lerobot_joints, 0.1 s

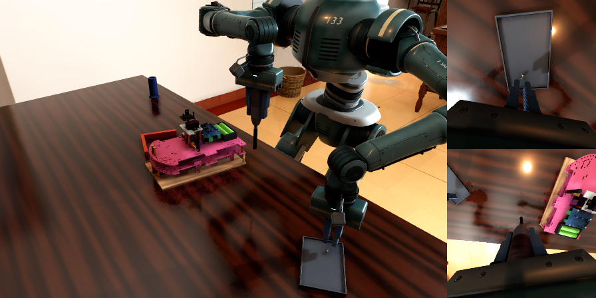R joints 96 0 -86 80 -85 95 60, 431 81 243, 0 0 -100, 34 -94 0, 31. L joints 75 63 -96 89 -97 71 48, 461 382 36, 0 0 -100, 34 -94 0, 10. Torso joints 373. Base. Camera 1024 696 634, -53 -68 -51, -79 62 0
{"right_j1.pos": 96.4, "right_j2.pos": 0.2, "right_j3.pos": -86.2, "right_j4.pos": 79.6, "right_j5.pos": -84.6, "right_j6.pos": 94.6, "right_j7.pos": 59.8, "right_grip.pos": 29, "left_j1.pos": 74.9, "left_j2.pos": 63.0, "left_j3.pos": -95.8, "left_j4.pos": 89.2, "left_j5.pos": -96.6, "left_j6.pos": 70.8, "left_j7.pos": 47.6, "left_grip.pos": 9, "t1.pos": 372.9, "forward.pos": 0.0, "left.pos": 0.0, "turn_left.pos": 0.0}

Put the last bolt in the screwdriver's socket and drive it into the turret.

{"right_j1.pos": 96.5, "right_j2.pos": 0.2, "right_j3.pos": -86.2, "right_j4.pos": 79.7, "right_j5.pos": -84.6, "right_j6.pos": 94.6, "right_j7.pos": 59.8, "right_grip.pos": 0, "left_j1.pos": 73.3, "left_j2.pos": 62.0, "left_j3.pos": -96.1, "left_j4.pos": 87.7, "left_j5.pos": -97.2, "left_j6.pos": 68.8, "left_j7.pos": 47.4, "left_grip.pos": 9, "t1.pos": 373.0, "forward.pos": 0.0, "left.pos": 0.0, "turn_left.pos": 0.0}
